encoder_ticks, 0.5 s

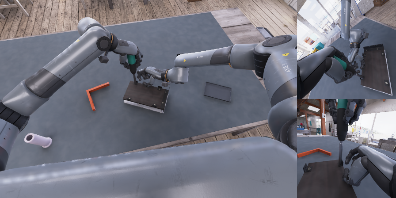R joints 64 46 -101 74 -143 -20 -103, 545 -24 57, -6 62 -78, 83 47 31, 3, tips 17 32 108, 25 60 109, 6 44 75, -13 40 66. L joints 40 39 -43 107 68 -67 -19, 541 13 205, 2 -3 -100, -26 97 -4, 24, tips 17 -27 123, 25 -67 124, 6 -70 124, -14 -61 121. Torso joints 716. Base. Camera 110 -8 691, 45 -6 -89, -12 -99 0
2771,2576,904,2888,421,1816,878,3,17,32,108,25,60,109,6,44,75,-13,40,66,2499,2489,1560,3267,2825,1290,1837,24,17,-27,123,25,-67,124,6,-70,124,-14,-61,121,716,0,0,2048

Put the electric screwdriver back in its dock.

2765,2572,906,2882,420,1812,875,4,16,32,108,25,61,109,6,44,75,-13,40,66,2497,2486,1556,3258,2825,1291,1833,10,23,-65,107,24,-45,116,5,-53,117,-14,-61,121,716,0,0,2048
